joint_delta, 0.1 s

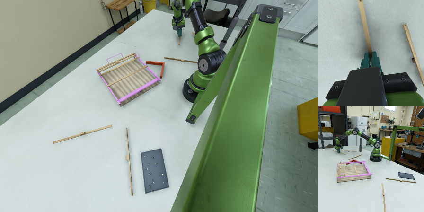R joints 36 57 -24 68 -12 55 3, 328 -483 24, -13 -33 -94, -90 -35 25, 9. Camera 12 444 528, 23 -41 -88, -87 -49 0

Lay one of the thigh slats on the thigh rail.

R446555442442431576525491
